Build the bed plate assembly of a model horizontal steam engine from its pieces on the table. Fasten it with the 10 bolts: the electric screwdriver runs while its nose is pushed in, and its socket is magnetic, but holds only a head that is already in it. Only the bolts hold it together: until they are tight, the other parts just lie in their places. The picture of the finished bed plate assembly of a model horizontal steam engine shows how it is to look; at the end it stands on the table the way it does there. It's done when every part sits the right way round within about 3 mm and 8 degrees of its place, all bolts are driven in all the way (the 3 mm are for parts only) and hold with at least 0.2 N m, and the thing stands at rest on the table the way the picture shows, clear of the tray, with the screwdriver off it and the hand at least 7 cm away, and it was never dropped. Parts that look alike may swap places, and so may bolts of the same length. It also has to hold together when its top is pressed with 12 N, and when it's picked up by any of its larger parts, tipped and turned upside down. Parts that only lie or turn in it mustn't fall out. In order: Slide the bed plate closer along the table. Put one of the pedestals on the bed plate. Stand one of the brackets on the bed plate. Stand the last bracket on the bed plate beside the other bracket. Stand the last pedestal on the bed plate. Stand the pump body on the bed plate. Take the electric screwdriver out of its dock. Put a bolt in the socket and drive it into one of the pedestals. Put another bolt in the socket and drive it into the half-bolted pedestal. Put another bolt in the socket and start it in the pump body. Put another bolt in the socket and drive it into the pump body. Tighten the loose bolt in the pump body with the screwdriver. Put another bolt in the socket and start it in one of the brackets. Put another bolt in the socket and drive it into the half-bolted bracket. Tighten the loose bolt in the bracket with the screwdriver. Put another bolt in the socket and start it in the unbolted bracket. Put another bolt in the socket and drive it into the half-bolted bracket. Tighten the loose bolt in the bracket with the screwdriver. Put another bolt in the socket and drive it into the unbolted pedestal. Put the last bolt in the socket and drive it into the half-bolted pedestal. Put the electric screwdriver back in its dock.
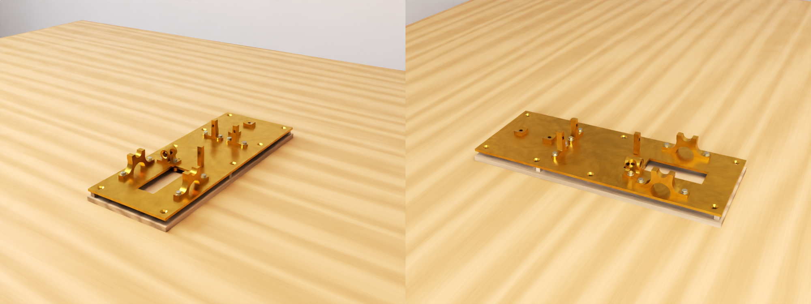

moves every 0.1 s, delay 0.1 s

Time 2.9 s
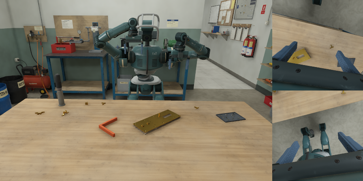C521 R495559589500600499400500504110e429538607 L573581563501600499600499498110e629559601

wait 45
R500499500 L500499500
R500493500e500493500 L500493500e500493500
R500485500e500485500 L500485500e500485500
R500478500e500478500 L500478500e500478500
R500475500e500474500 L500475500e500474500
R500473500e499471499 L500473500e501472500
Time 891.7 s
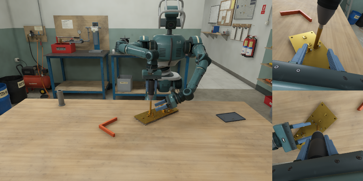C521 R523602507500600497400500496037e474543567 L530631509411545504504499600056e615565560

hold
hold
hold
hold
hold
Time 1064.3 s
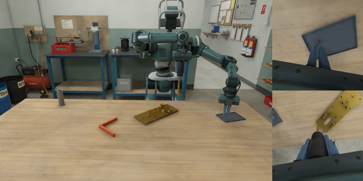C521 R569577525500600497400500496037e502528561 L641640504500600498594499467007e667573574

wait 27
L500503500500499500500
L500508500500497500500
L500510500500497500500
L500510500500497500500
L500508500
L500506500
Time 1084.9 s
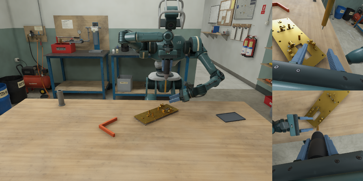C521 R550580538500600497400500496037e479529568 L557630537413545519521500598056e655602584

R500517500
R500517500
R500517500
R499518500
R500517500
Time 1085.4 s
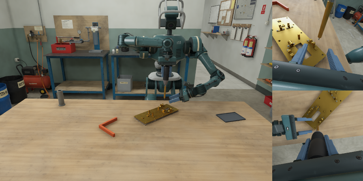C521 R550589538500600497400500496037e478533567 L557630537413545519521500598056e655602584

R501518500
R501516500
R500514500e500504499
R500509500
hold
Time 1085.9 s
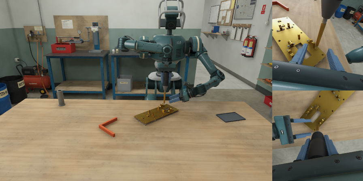C521 R550599538500600497400500496037e478537566 L557630537413545519521500598056e655602584

hold
hold
hold
hold
hold
hold
hold
hold
hold
hold
hold
hold
hold
hold
hold
hold
R500499500
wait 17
R500499500
R500500500
R500501501
R500502501
R500502500
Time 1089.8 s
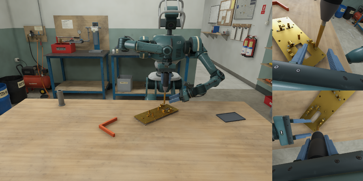C521 R550600538500600497400500496037e478538566 L557630537413545519521500598056e655602584

R500502500
R500502500
R500502500
hold
hold
hold
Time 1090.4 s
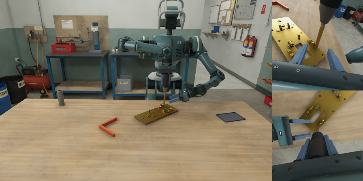C521 R550601538500600497400500496037e478538565 L557630537413545519521500598056e655602584

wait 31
R500501500
R500498501
R500496501
hold
hold
R500499500
R500500500
R500501500
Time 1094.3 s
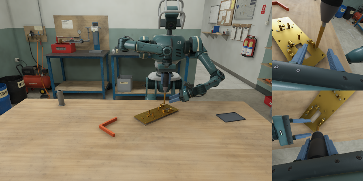C521 R550600538500600497400500496037e478538566 L557630537413545519521500598056e655602584

R501502501
R501502501
R500502501
hold
hold
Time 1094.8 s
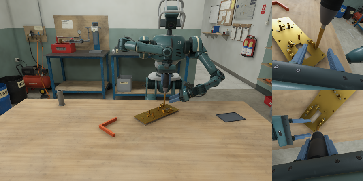C521 R550602538500600497400500496037e478539565 L557630537413545519521500598056e655602584

hold
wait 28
R501499500
hold
hold
R500500499
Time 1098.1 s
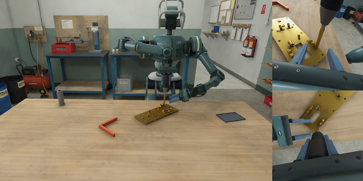C521 R550602538500600497400500496037e479539565 L557630537413545519521500598056e655602584

R500501499500500499500
hold
hold
hold
hold
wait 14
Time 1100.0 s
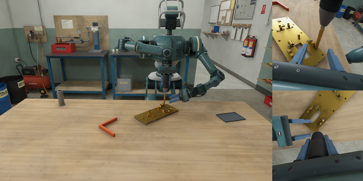C521 R550602538500600497400500496037e479539565 L557630537413545519521500598056e655602584

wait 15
R500500500
R500503500
R501505500
R501507500
R501508500
hold
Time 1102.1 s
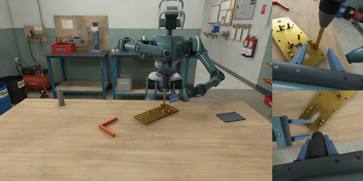C521 R550603538500600497400500496037e479540565 L557630537413545519521500598056e655602584

hold
hold
R500506499
hold
R500506500
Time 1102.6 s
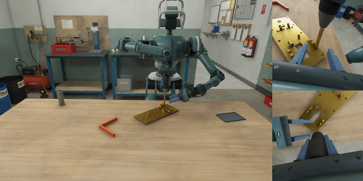C521 R550603538500600497400500496037e479540565 L557630537413545519521500598056e655602584

hold
hold
hold
hold
R500506500
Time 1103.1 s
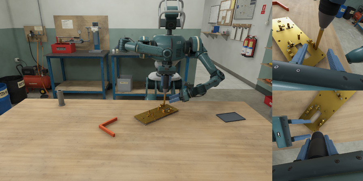C521 R550603538500600497400500496037e479540565 L557630537413545519521500598056e655602584

hold
hold
hold
hold
R500506499
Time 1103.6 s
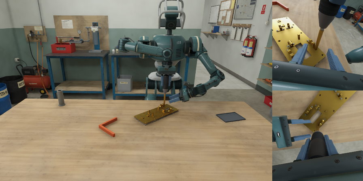C521 R550604538500600497400500496037e479540565 L557630537413545519521500598056e655602584

hold
hold
hold
hold
hold
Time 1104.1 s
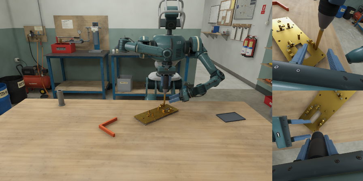C521 R550604538500600498400500496037e479540565 L557630537413545519521500598056e655602584

R500506500
hold
hold
hold
R501505500
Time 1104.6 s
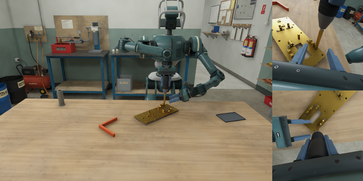C521 R550604538500600497400500496037e479540565 L557630537413545519521500598056e655602584

R501505499
hold
R500505499
R500505500
hold
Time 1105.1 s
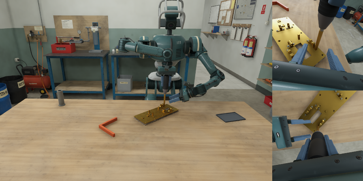C521 R550604538500600498400500496037e479540565 L557630537413545519521500598056e655602584

R500505500
hold
R500505500
hold
hold
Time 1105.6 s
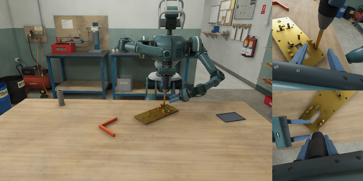C521 R550604538500600497400500495037e479540565 L557630537413545519521500598056e655602584

hold
hold
hold
hold
hold
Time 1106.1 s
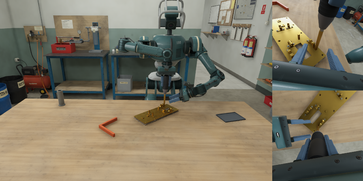C521 R550604538500600497400500496037e479540565 L557630537413545519521500598056e655602584

hold
R500503500
R500501500
R500499500
R500499501
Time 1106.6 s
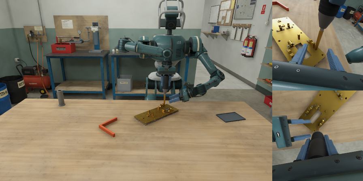C521 R550603538500600497400500496037e479540565 L557630537413545519521500598056e655602584

hold
hold
hold
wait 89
R501500500
R500493500 L507496498
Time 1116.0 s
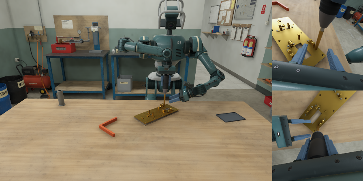C521 R550603538500600497400500496037e478540565 L557630537413545519521500598056e655602584

R500484500 L515491495500500499522
R500472500 L515483486499500495500
R500465499e502482504 L511475475498500489540
R500462499 L508470467497500484537
R500461500 L506469466497500482534
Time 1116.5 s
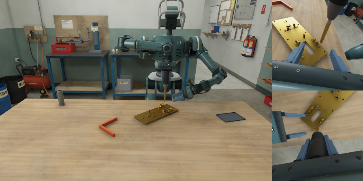C521 R550593538501600497400501496037e478535566 L563623531417553518521500598076e657596579

R500460501 L505471468497500483500
R499461501 L505475471497500485500
R487469505e491485509 L504481477497500488500
R471480510 L502488485498500492500
R460489513 L501494492
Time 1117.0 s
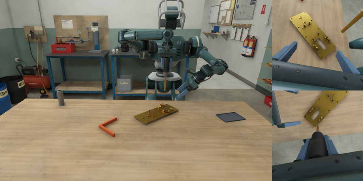C521 R546572539500600497400500496037e474526572 L566608513437576514521499598110e647575564

R457495513 L500499498
R462497512
R468498511
R476499509e482502516
R484500506
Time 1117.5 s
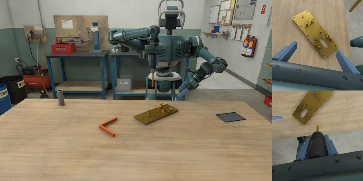C521 R526570546501600497400501496037e458529583 L566607512438577514521499598110e646575564

R492499503
hold
hold
hold
hold
hold
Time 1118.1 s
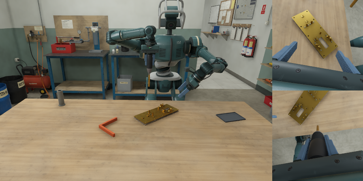C521 R522571547501600497400500496037e456529584 L566607512438577514521499598110e646575564

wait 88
B500499500
B500497500
B500494500
B500491500
B499489500
B499486500
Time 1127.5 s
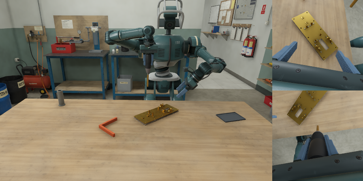C521 R519571547501600497400500496037e452529584 L562607512438577514521499598110e643575564

B499483500
B500481500
B500479500
B499476500
B499474500
